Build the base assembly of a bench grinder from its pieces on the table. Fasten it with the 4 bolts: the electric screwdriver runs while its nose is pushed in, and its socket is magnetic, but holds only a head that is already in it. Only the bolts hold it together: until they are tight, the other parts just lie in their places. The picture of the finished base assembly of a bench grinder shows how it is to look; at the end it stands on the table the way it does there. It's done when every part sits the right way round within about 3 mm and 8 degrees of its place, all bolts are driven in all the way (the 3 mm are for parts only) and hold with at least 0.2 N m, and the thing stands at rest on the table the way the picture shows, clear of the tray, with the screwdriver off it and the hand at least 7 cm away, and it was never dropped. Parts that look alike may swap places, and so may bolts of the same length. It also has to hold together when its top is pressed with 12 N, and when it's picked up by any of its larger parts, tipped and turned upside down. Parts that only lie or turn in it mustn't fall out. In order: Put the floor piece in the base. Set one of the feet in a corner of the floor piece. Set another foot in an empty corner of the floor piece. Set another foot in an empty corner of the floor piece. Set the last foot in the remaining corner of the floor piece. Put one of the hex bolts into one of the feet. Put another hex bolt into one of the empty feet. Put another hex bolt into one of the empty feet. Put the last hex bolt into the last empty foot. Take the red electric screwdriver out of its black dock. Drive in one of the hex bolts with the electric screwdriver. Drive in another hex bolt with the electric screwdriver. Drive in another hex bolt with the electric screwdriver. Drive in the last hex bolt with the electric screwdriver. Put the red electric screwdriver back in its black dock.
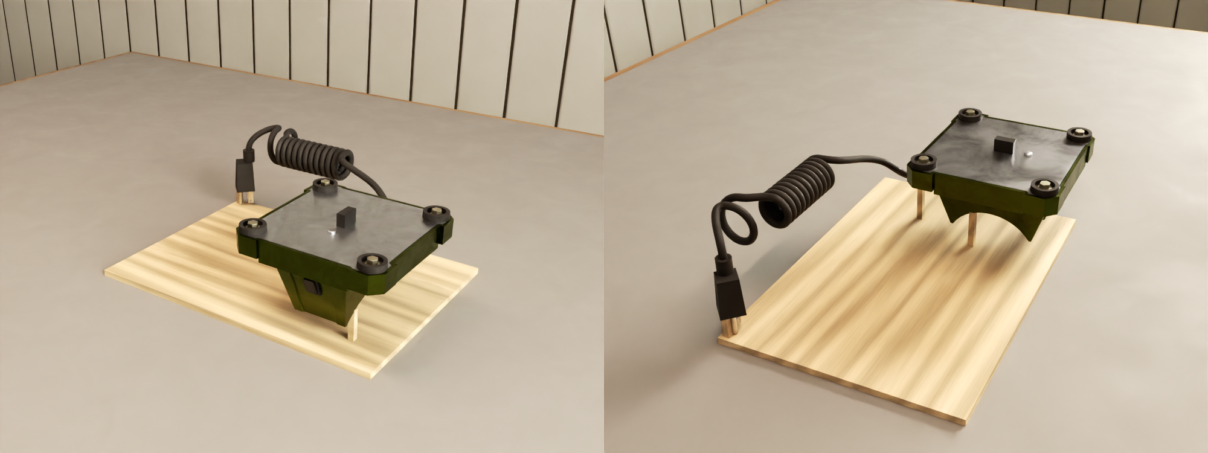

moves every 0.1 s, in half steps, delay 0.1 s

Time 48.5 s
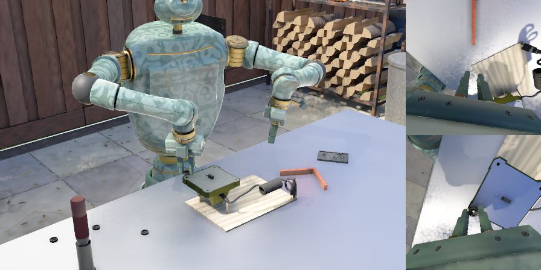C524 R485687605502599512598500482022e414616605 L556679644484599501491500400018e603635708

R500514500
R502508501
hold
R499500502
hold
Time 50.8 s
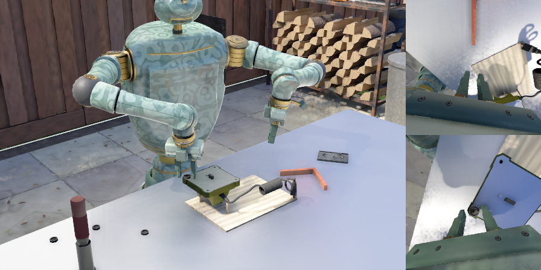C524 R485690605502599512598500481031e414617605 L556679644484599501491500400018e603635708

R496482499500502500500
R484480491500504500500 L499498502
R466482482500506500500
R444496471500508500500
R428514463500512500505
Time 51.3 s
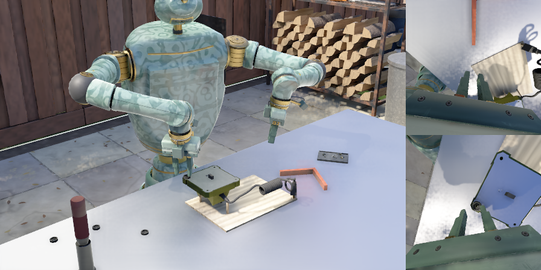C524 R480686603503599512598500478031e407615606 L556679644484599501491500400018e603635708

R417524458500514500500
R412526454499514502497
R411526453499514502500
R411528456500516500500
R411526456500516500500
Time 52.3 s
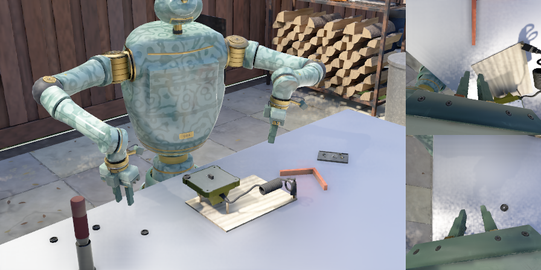C524 R432701578506599511588500452038e378622616 L556679644484599501491500400018e603635708

R434516469499512502500
R446514473499510502500
R459514479
R469516486500504500500
R481514492
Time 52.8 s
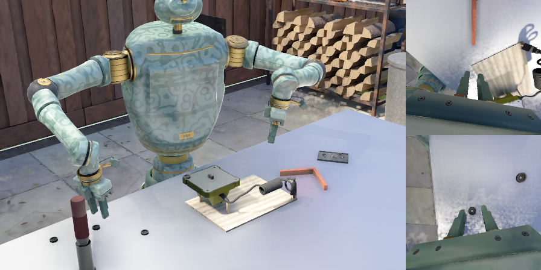C524 R419705572507599511584500446035e375624619 L556679644484599501491500400018e603635708

R492512497
hold
hold
hold
hold
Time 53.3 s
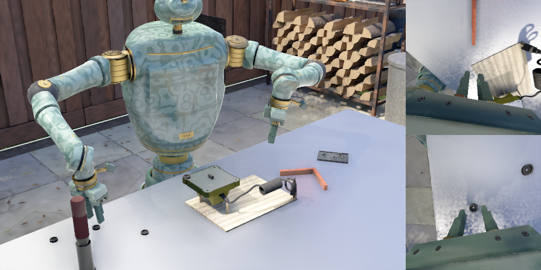C524 R418707571507599511584500445035e375625618 L556679644484599501491500400018e603635708

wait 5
R500500500
hold
hold
hold
hold
R499500502500502500503
R499508502e501496498
R497518501498500499494
R497526501
R496528502
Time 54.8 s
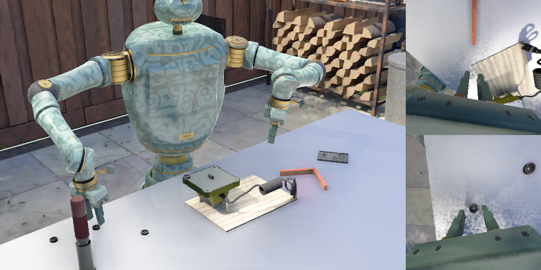C524 R417710571507599510583500445032e376625618 L556679644484599501491500400018e603636708

R499522502
R500512500
R500506500
hold
hold
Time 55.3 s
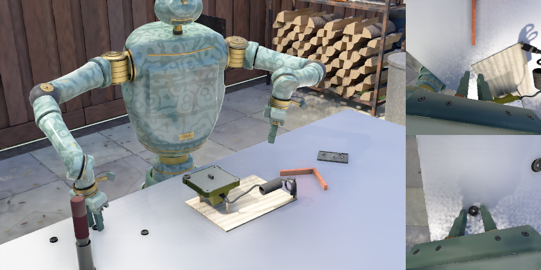C524 R417714571507599510583500445032e377627617 L556679644484599501491500400018e603636708

R499498502499500502468
hold
hold
hold
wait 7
R502494501
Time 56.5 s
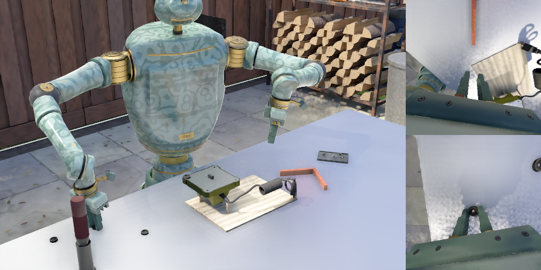C524 R417714571506599510583500445022e377627618 L556679644484599501491500400018e603636708

R502484501
R509470501
R520460502500502500500
R543458505500504500500
R568466510502506501500
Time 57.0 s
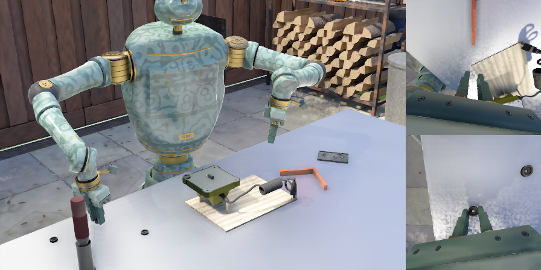C524 R422706572507599509583500444022e377624617 L556679644484599501491500400018e603636708

R587470514502508501500
R596468515500508500500
R598468519499508497500
R597470521499508497500
R597472518500510500500
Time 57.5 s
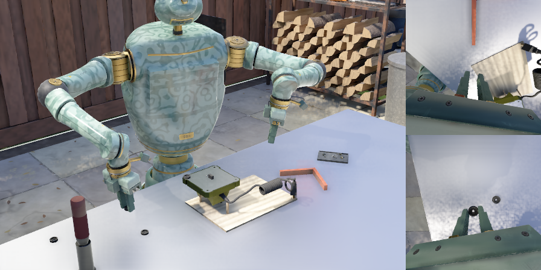C524 R450698576507599509578500437022e388622611 L556679644484599501491500400018e603636708

R600472518500510500500
R599472515500508500500
R597472511500508500500e573486482
R599472512498508499500
R598472516498508499500
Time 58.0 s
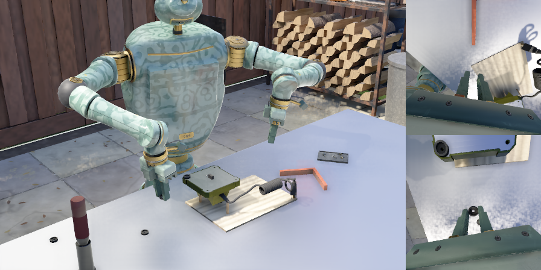C524 R474691579507599509573501431022e407619606 L556679644484599501491500400018e603635708

R594474519500510500500
R591474516501508498500
R580476514499506497500
R565480511498506499500
R550488508
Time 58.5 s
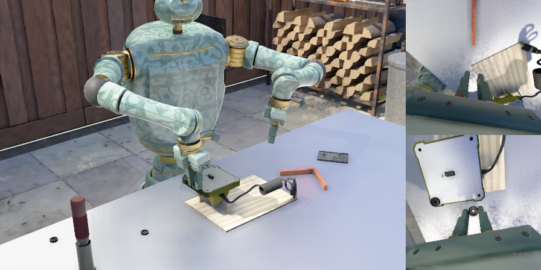C524 R496685583508599508568501426022e425617605 L556679644484599501491500400018e603635708

R537496506498504499500
R524504504
R511508502
R502508501
hold
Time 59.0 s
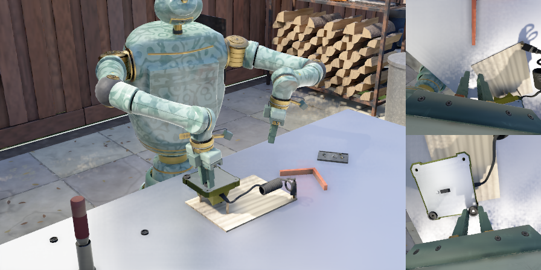C524 R502686584509599508566500425022e431618605 L556679644484599501491500400018e603635708

hold
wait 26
R500506500
R497512501
R497516501
R497514501
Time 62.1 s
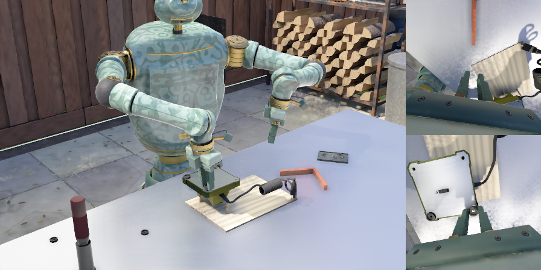C524 R502688584508599508566500425022e431619605 L556679644484599501491500400018e603635708

hold
hold
hold
hold
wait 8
R499500502500500500514
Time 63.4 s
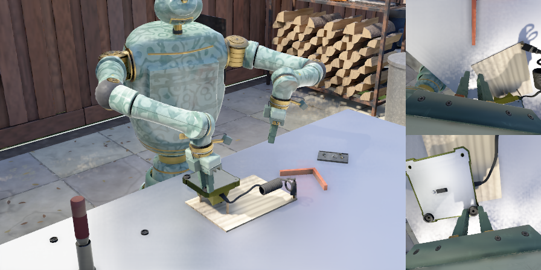C524 R502690583509599508566500425022e431620605 L556679644484599501491500400018e603635708

R499500502500500500509
hold
hold
R500494500
R499486502
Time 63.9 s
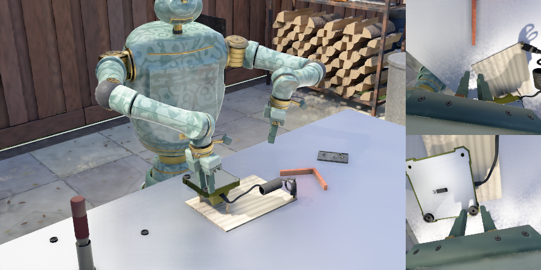C524 R502689583508599508566500425031e430620605 L556679644484599501491500400018e603635708

R489480498499500502500
R472482491498500503500
R455496484495500507504
R441512476494500508500
R428528470493500510500
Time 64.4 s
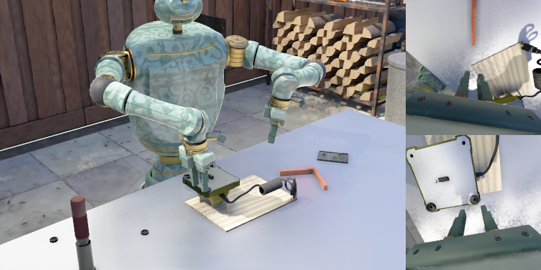C524 R493688580504600505566501425035e425617605 L556679644484599501491500400018e603635708

R417536465490500510500
R413538464490500510500
R413538464490500510500
R415538465492500512500
R421536467492500512500
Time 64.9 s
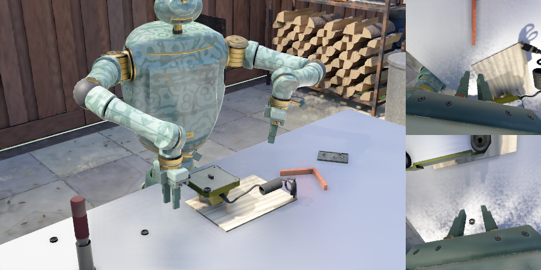C524 R471698571495600497566501425035e413620605 L556679644484599501491500400018e603635708

R430530471492500509500
R439522475493500507500
R452518482495500507500
R466516486495500507500
R480516491
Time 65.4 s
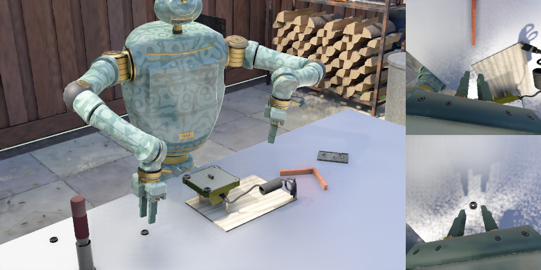C524 R456705565488599491566501425035e406622606 L556679644484599501491500400018e603635708

R492514494
R497510498
hold
hold
hold
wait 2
